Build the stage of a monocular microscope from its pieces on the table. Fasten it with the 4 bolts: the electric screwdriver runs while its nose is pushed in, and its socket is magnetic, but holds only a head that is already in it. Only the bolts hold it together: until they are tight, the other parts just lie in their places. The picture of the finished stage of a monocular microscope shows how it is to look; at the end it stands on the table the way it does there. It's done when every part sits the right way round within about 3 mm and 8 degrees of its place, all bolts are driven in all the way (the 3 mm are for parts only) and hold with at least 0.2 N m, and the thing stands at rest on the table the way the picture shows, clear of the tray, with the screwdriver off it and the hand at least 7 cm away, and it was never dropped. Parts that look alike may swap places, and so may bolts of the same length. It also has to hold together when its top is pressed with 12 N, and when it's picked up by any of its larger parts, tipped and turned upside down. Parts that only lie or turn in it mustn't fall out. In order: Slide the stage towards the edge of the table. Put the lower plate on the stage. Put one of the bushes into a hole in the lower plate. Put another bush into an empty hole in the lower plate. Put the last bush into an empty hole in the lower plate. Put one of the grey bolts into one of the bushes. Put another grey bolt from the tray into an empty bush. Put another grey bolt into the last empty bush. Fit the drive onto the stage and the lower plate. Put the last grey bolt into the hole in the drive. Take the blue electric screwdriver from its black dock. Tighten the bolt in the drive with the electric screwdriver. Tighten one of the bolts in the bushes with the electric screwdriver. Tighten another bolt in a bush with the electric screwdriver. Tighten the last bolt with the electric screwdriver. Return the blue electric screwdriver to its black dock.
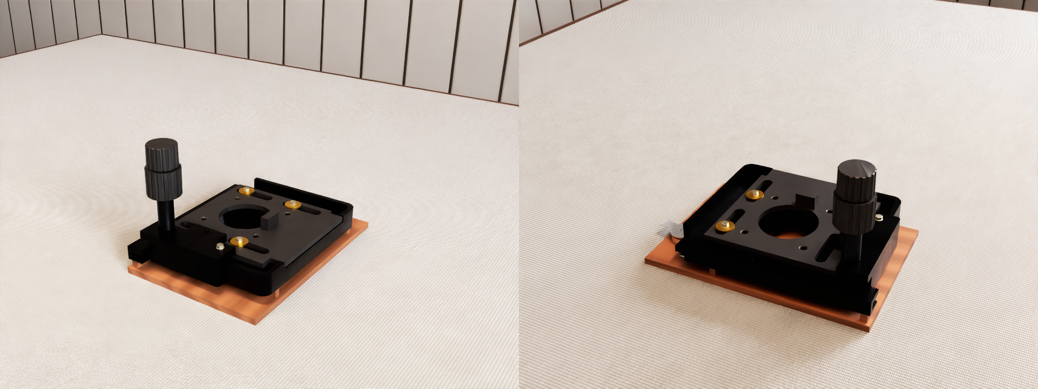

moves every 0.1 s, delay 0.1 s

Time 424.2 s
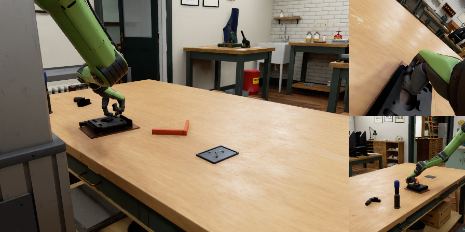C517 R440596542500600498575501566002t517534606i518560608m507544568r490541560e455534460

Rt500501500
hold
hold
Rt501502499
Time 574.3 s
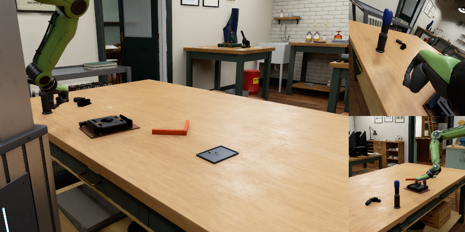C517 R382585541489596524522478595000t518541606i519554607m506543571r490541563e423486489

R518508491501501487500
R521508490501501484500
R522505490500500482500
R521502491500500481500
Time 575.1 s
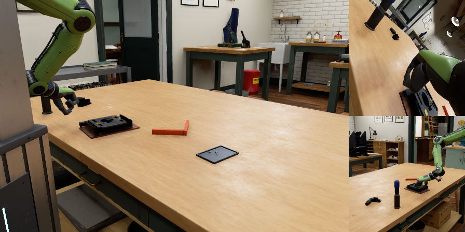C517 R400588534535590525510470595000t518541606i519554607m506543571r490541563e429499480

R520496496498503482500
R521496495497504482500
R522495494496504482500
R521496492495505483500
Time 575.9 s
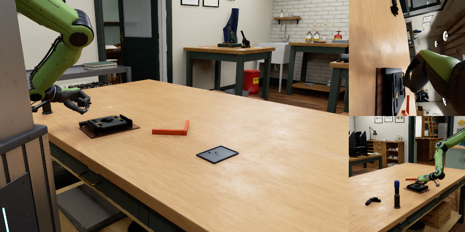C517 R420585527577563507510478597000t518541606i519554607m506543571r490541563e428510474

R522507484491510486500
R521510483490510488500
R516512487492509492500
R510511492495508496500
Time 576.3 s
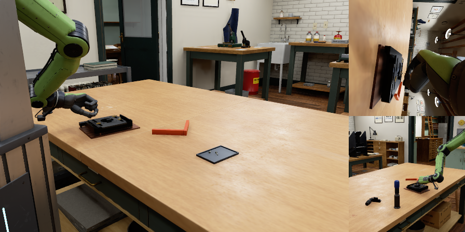C517 R430589519587547486522489597000t518541606i519554607m506543571r490541563e426517470

R504508497498506498500
R500505499500504500500
R499503500
R500501499
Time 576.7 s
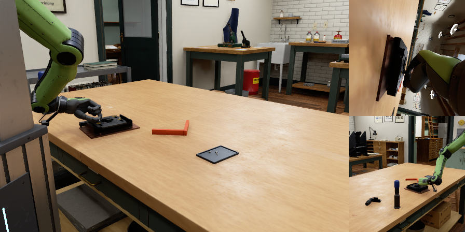C517 R431591518587545479528491596000t518541606i519554607m506543571r490541563e423521469

R500500499500500500500
hold
hold
hold
hold
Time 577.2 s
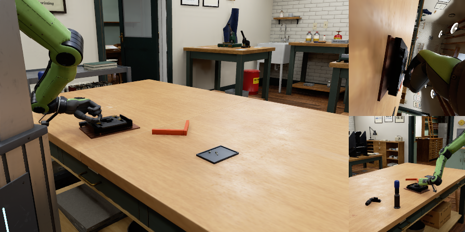C517 R431591518587545479528491596000t518541606i519554607m506543571r490541563e423521469

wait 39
R500500500
R499502500500502500500
R498505499499503500500
R498504499499503500500
hold
hold
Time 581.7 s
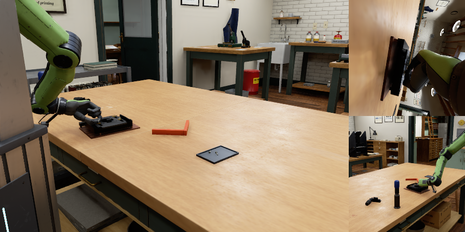C517 R431593518586545476531491595000t518541606i519554607m506543571r490541563e421522469

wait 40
R500500500
R500501500500499501500
hold
R500501500
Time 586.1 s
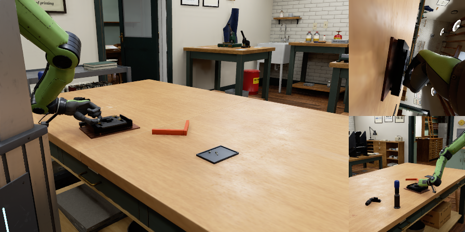C517 R431593518586546477530492595000t518541606i519554607m506543571r490541563e421522468

R500501500
hold
hold
R500501500500501500500
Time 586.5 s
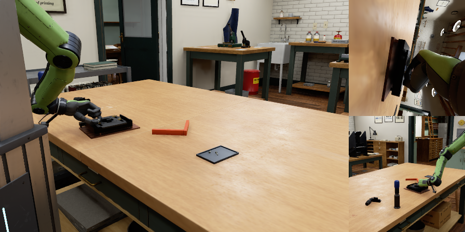C517 R431593518586546477530492595000t518541606i519554607m506543571r490541563e421522468

hold
hold
hold
hold
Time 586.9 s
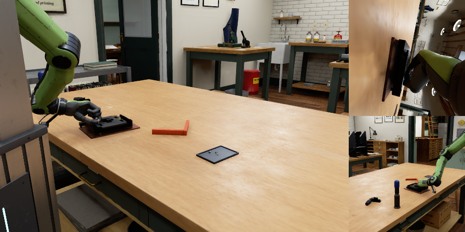C517 R431594518586546476531492595000t517541606i519554607m506544571r490541563e421523468

hold
hold
hold
hold
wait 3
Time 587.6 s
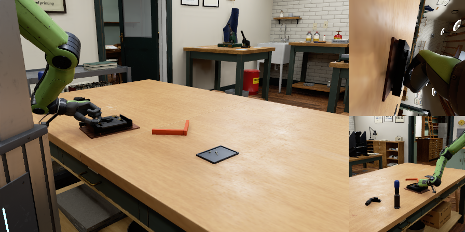C517 R431594518586546476531492595000t517541606i519554607m506544571r490541563e421523468

hold
hold
hold
hold
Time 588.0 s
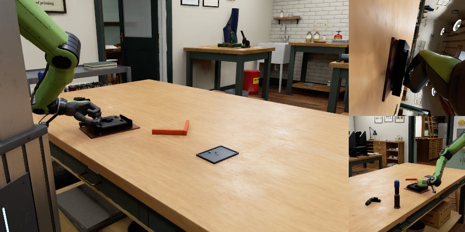C517 R431594518586546476531492595000t517541606i519554607m506544571r490541563e421523468

hold
hold
hold
hold
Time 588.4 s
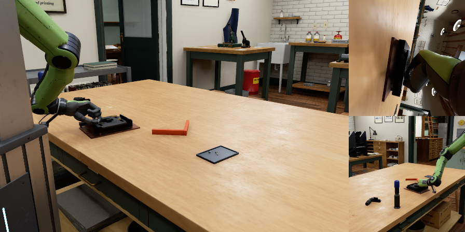C517 R431594518586546476531492595000t517541606i519554607m506544571r490541563e421523468

hold
hold
hold
R501500499
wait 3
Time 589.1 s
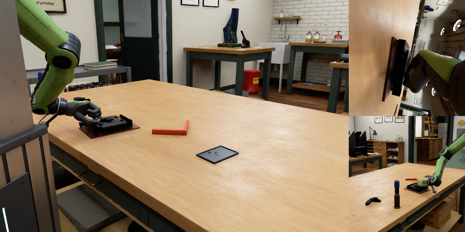C517 R431594518586546476531492595000t517541606i519554607m506544571r490541563e421523468

hold
hold
hold
hold
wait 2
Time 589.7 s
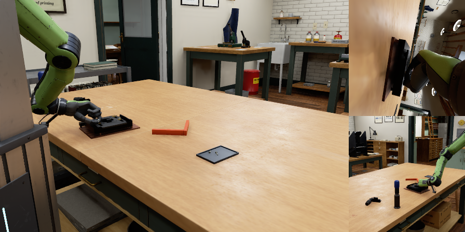C517 R431594518586546476531492595000t517541606i519554607m506544571r490541563e421523468

hold
hold
hold
hold
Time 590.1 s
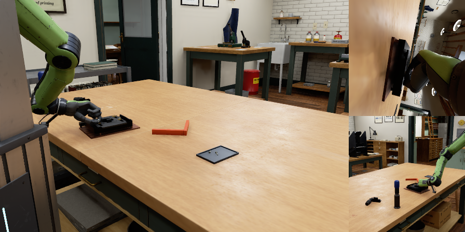C517 R431594518586546476531492595000t517541606i519554607m506544571r490541563e421523468

hold
hold
hold
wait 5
R500499500500499500500
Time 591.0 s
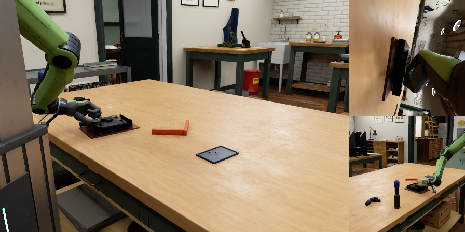C517 R431594518586546476531492595000t517541606i519554607m506544571r490541563e421523468

R499498500500498500500
R499497500
hold
hold
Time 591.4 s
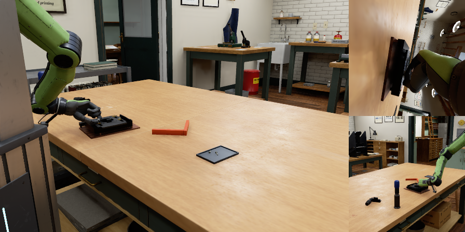C517 R431593518586546477530492595000t518541606i519554607m506544571r490541563e422522468

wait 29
R500500500
R501501500500502499500
hold
hold
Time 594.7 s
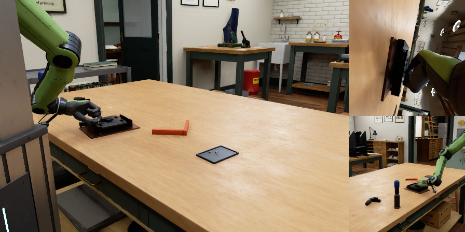C517 R431593518586545476531492595000t518541606i519554607m506544571r490541563e421523468

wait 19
R500500500
R500500501500501500500
hold
R500501500500501500500
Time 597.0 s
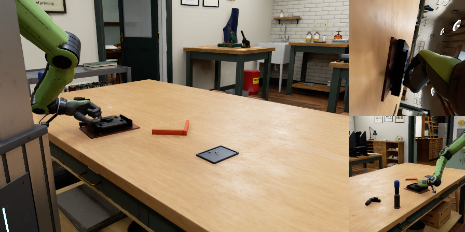C517 R431593518586545475532491594000t518541606i519554607m506544571r490541563e420523469

hold
R501501500
hold
hold
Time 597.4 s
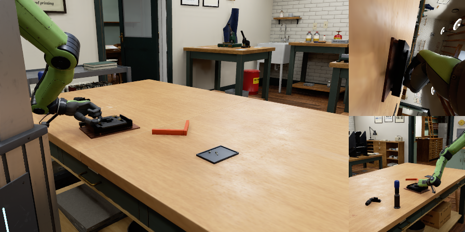C517 R431593518586545475533491594000t518541606i519554607m506544571r490541563e420523469

R500501500500501500500
hold
hold
hold
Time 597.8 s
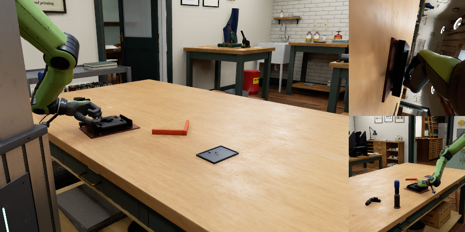C517 R431594518585545474533491594000t517541606i519554607m506544571r490541563e420523469

hold
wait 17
R500500499
hold
hold
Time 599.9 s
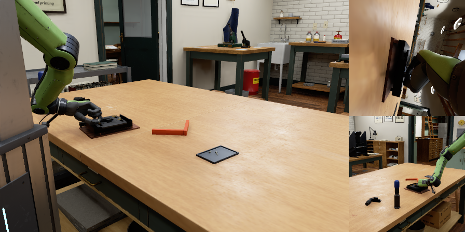C517 R431593518585545474533491594000t517541606i519554607m506544571r490541563e420523469

R501500499
hold
hold
hold
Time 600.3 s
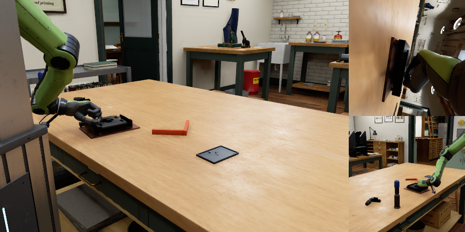C517 R431593518585545474533491594000t517541606i519554607m506544571r490541563e420523468

hold
hold
hold
hold
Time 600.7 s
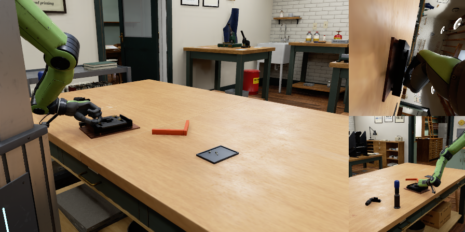C517 R431594518585545474533491594000t517541606i519554607m506544571r490541563e420523468

hold
hold
hold
hold
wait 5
